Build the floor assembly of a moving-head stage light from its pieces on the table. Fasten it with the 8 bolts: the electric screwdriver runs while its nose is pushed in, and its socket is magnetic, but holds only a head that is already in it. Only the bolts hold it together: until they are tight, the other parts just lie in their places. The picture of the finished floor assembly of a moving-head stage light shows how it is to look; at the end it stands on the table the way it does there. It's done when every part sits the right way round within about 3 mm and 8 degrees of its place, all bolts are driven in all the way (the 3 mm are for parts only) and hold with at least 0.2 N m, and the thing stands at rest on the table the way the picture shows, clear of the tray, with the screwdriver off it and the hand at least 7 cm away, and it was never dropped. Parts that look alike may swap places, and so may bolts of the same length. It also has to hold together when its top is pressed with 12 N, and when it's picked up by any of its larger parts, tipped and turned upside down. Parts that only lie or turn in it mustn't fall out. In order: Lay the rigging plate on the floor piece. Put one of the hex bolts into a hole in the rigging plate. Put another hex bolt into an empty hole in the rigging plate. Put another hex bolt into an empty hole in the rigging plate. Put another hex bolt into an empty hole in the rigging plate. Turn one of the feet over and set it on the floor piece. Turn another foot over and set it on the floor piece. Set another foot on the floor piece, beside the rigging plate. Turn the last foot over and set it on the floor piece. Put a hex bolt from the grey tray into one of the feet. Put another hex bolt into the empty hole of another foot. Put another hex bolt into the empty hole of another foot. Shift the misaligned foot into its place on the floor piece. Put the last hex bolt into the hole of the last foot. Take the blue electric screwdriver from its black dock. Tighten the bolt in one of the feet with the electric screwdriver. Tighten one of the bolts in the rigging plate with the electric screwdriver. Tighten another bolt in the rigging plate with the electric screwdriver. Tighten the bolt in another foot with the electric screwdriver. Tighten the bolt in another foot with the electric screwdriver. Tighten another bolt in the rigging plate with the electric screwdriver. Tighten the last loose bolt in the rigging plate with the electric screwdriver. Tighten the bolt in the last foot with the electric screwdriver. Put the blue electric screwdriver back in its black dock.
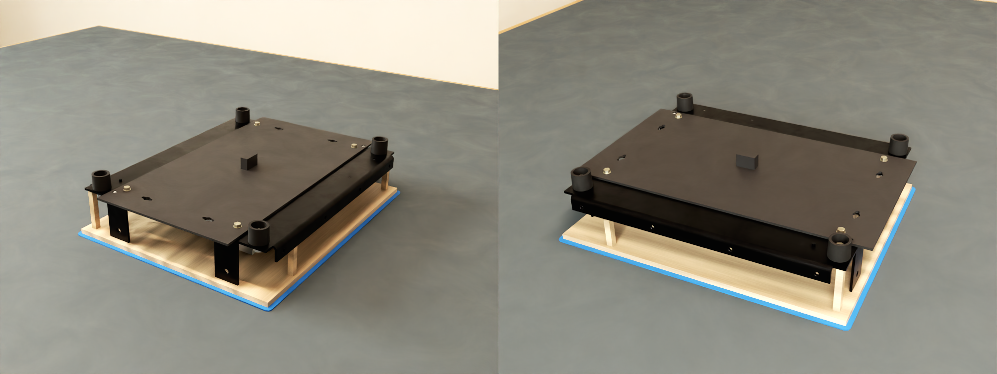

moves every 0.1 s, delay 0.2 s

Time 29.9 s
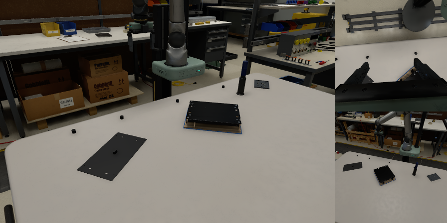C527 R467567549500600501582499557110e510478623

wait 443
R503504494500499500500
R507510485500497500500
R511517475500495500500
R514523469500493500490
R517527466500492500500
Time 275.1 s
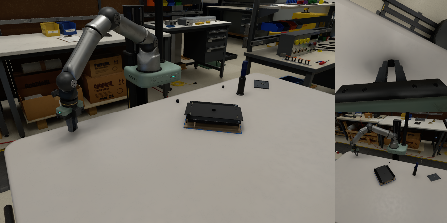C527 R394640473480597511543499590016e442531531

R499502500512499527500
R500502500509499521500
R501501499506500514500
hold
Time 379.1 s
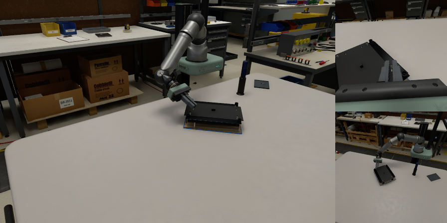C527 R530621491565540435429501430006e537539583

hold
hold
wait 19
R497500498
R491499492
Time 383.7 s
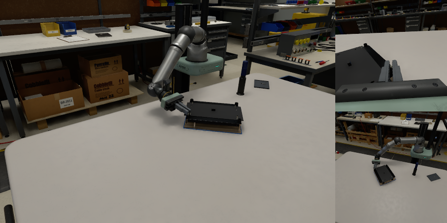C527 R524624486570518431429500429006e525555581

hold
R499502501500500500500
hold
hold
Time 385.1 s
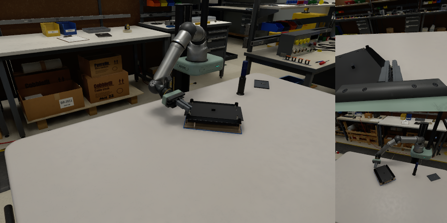C527 R526620488568525431429500430006e529547582

R510500508508500509500
R506500505505500505500
hold
hold
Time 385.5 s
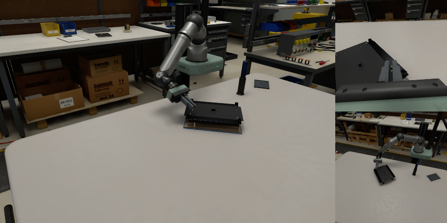C527 R530620491564540434429499430006e535539583

hold
hold
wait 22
R495500495e500506498
R490500490
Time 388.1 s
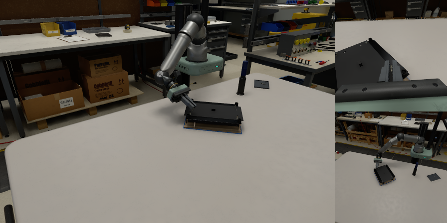C527 R530620491564540435429499430006e536539583

R488503488
R487505488
R492507492
R497508497
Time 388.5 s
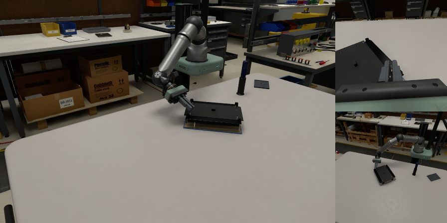C527 R526621487564540435429499429006e533545582

R499506500
R500504500
hold
R500501500
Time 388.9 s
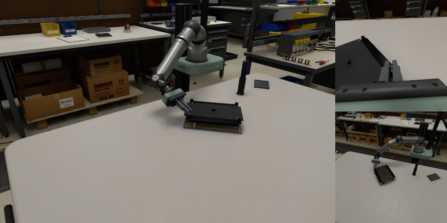C527 R524624485564540435429499430006e532547581

hold
R500501500
hold
R501501500
R501501499500500499500
R501501499499500498500
R500501500496500496500
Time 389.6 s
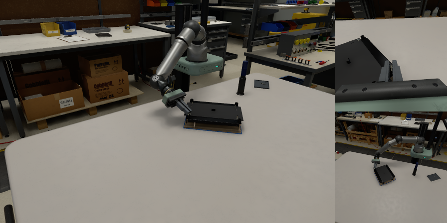C527 R524624485564540435429499430006e532547581

R499500501493500494500
R498500501492500492500
R498499501492500491500
R498499502493500492500
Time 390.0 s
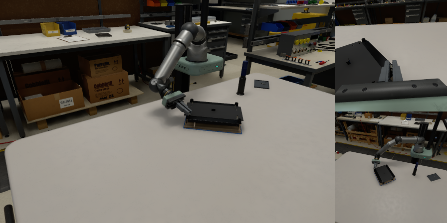C527 R524625485567530432429499430006e529550581

R498500501494500494500
R499500500496500496500
R499500500498500498500
hold
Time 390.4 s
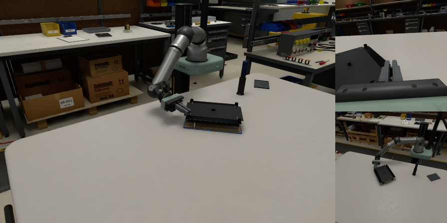C527 R523625486569516430429500430006e524556582

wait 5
R501499501
hold
hold
R500501500500500500515
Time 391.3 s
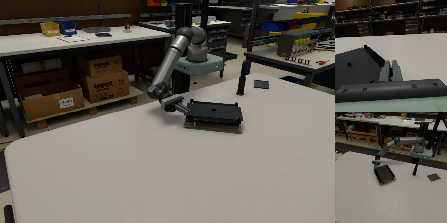C527 R524624486569515429429500430006e524555582

R500500500500500500507
R500500500
hold
hold
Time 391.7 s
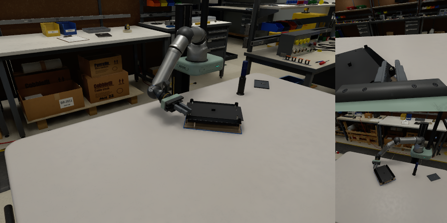C527 R524624486569515430429500430013e524556582

hold
hold
hold
hold
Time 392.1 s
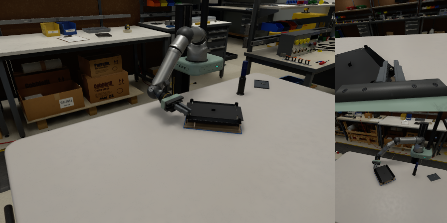C527 R524624486569515430429500430013e524556582

hold
hold
hold
hold
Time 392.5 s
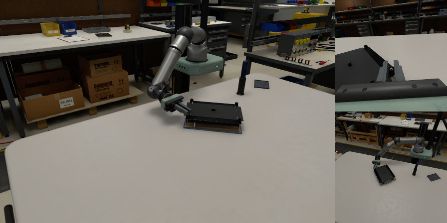C527 R524624486569515430429500430013e524556582

hold
hold
hold
hold
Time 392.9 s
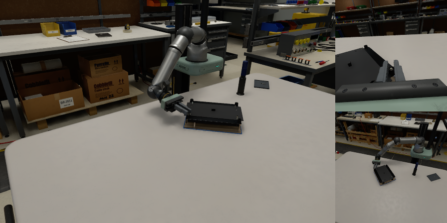C527 R524624486569515430429500430013e524556582

hold
hold
hold
hold
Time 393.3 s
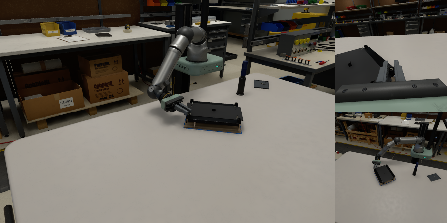C527 R524624486569515430429500430013e524556582

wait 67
R500495500
R500485500e505490500
R503474501501497501500
R511464503503492504500
R521464508506486507500
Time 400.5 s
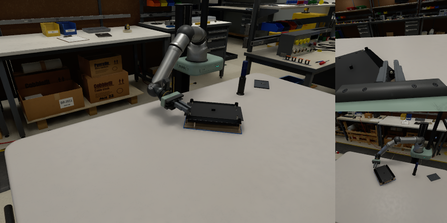C527 R524620486570515430429500429013e524553582

R536473514509477512500
R544484519509471516500
R546492522508469518500e528500494
R545497524506468518500
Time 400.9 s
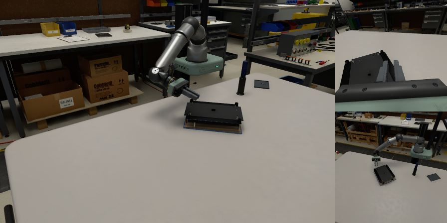C527 R538606492584535459456499410013e533542583

R545500525503467518500
R543501527501467518500
R542502528499466518500
R541503528497466517500
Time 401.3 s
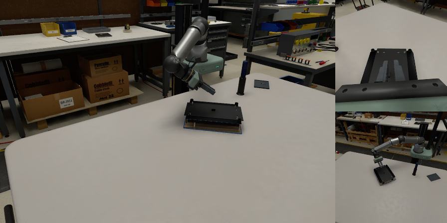C527 R556605501582557498498499400013e543543581

R539503528495466515500e546495503
R538503529493466514500
R539504531492466513500
R538504532491467511500
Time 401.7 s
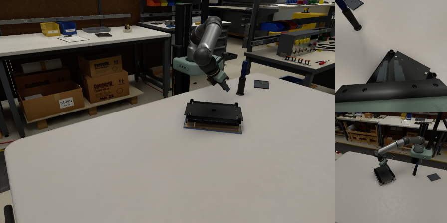C527 R574606513557576530548499412013e560542580

R536504531490467509500
R534503530490467507500
R533502530489468506500e546478534
R533502531489469504500
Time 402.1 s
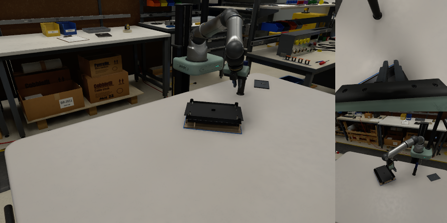C527 R592608528522589539588499452013e588530592

R533502532490469503500
R531503532491469502500
R531504534491469500500
R531503535492470499503
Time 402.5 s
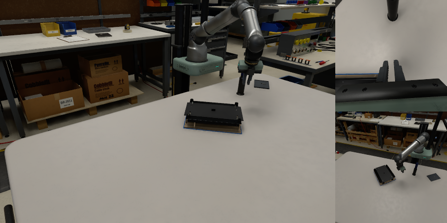C527 R607609542501595530600499498013e604519609

R530502536492471498500e515477540
R530503536493471498496
R530502538494472498500
R529502539495472497500
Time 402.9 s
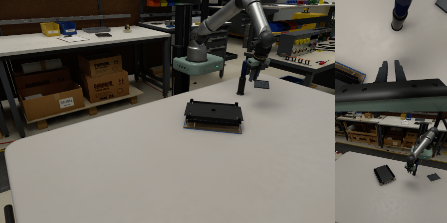C527 R619610556494598518593499538016e610511623

R530502540496472496500
R530503541497473497500
R529504541498474497500
R527504541498474497500
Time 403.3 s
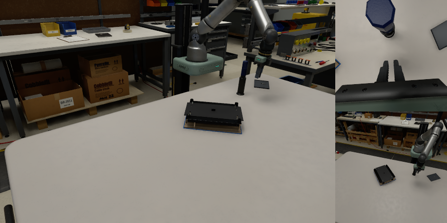C527 R634611576493600506564500577012e610500641

R526504542498474497500e497491523
R526505543499474497500
R526505542500474497500
R525506542500475498500
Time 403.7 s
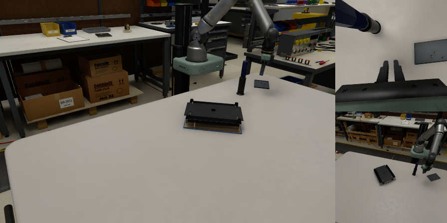C527 R645613595496600502528500596012e608496650

R524507544500476498500
R523509545500476498500
R521511544500477499500e506501515
R519516541500479500500
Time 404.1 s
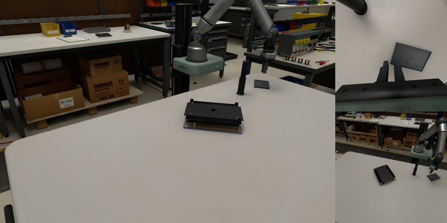C527 R656616614499600500490499600012e608495656

R515524535501482500500
R510528524501487499500
R505525513500494499500
R501517504
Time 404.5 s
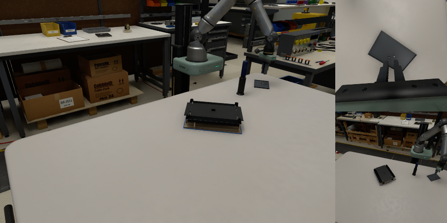C527 R663626629499600501463499593012e614498660

R500508501500500500500
hold
hold
hold
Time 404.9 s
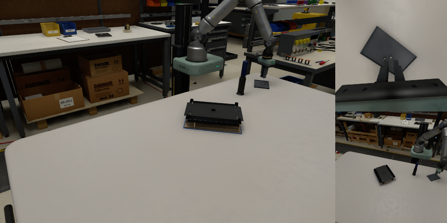C527 R663631630499600500462499593012e617501659

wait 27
R500501499
R497507498
R494515497
R493519497500501500500
R494518497
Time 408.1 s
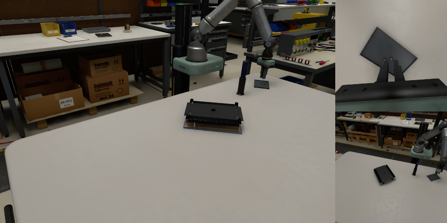C527 R662634629499600500462499593012e618502658

R496516498
R499513499
R502507501
R503502501
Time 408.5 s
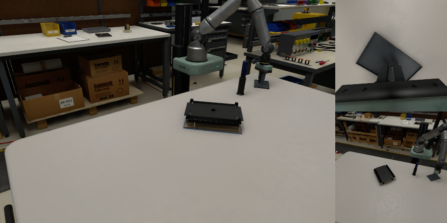C527 R660641628499600500463499593012e620505655

R503500502
R503500502
R502501501
hold
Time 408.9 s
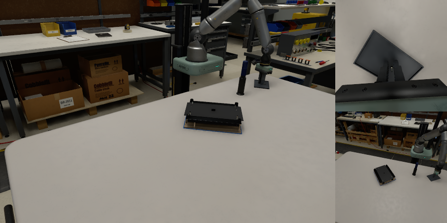C527 R661642629499600500463499593012e622506655

R500501500
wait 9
R500501500500500500488
Re501501503
hold
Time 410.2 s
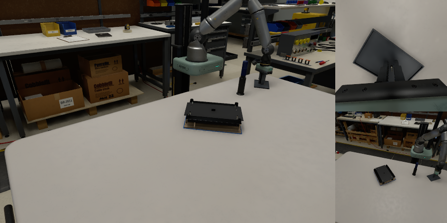C527 R662642629499600500463499593006e622507655

hold
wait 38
R499496500
R499485499500501500500
R497475494500504501500
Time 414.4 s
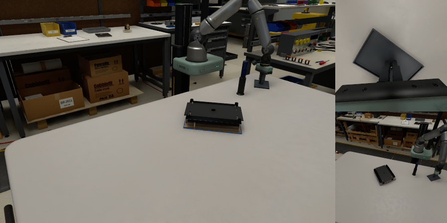C527 R662642629499600500463499593006e622507656

R492471483499512503500
R487473472499521505500
R482479464499528507500
R479487458500532509500
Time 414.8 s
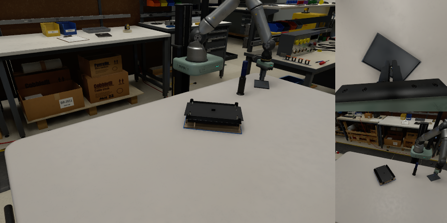C527 R660633626497600500472499596006e617502658

R478491456501534509500e510511489
R476492456501535509500
R476493459502536509500
R475494461504536508500
